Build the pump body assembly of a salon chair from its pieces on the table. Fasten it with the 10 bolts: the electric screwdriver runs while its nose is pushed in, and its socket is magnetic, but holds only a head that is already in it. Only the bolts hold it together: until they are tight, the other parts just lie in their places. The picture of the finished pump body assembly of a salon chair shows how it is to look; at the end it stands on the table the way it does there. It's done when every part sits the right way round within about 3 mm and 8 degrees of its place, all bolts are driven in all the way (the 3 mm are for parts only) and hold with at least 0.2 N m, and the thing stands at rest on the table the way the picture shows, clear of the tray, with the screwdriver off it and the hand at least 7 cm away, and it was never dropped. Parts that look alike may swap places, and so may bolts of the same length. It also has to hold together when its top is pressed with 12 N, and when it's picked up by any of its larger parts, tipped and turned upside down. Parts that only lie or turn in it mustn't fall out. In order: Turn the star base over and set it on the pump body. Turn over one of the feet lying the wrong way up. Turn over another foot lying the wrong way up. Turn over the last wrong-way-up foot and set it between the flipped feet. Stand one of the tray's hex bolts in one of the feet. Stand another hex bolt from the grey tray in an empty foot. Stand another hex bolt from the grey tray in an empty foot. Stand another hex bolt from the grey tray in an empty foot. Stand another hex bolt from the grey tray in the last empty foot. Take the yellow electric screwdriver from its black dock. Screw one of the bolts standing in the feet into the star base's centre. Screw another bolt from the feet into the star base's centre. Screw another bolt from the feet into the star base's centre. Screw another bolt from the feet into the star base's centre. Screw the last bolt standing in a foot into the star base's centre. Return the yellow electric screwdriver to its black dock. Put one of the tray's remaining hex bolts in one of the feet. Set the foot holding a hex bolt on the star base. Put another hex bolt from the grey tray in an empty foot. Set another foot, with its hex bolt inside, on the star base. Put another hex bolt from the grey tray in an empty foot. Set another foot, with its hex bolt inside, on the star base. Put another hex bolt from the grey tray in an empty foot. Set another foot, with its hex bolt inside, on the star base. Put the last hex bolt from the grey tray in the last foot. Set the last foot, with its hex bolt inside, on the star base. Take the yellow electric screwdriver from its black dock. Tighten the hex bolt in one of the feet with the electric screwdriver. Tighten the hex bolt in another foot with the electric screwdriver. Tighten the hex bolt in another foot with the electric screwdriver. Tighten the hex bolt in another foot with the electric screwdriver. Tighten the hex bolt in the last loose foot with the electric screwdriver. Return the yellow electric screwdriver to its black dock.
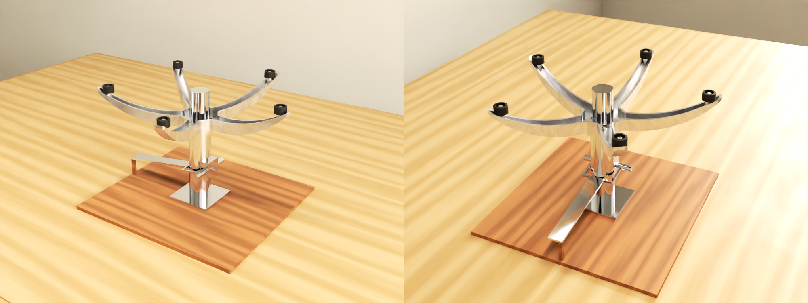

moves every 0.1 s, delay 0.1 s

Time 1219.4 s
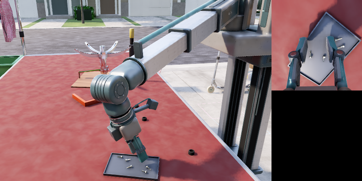C522 R504606397532593519549501413036e500550406

R499477504493486503540
R499474505488476506540
R499475506484466508540
R498478507483460510540
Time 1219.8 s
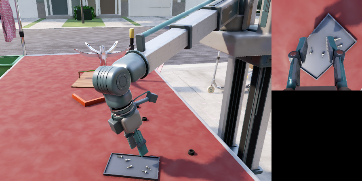C522 R503600398527595517560497420037e503544409

R497480509484457512540
R497481509485457513533
R497484510488460512500
R498488510491468510500
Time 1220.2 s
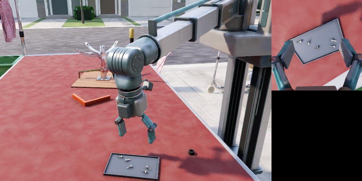C522 R503594401510599507589494455091e511536417

R498493508495478507500
R499497505497488504500
hold
hold
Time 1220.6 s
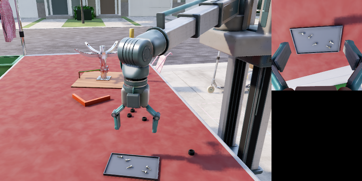C522 R502590404500600501599500483096e516532423

R500500500
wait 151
R500500500500500500460
R500500496500504500460
R499500492500510500460
R498504487500521501500
